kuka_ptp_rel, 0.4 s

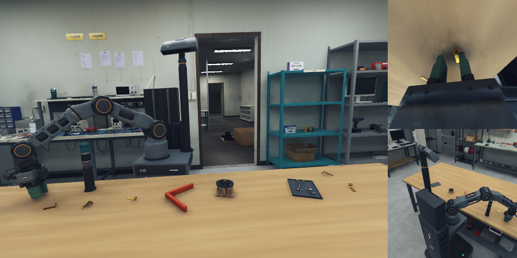R joints 46 54 69 4 64 -154, 453 -390 20, -4 14 -99, -96 -27 0, 28. Torso joints 405. Base. Camera 1129 317 369, -99 -8 -15, -8 100 -4

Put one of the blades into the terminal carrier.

PTP_REL {A1 0.13, A2 -0.63, A3 0.29, A4 -0.02, A5 0.35, A6 -0.10}
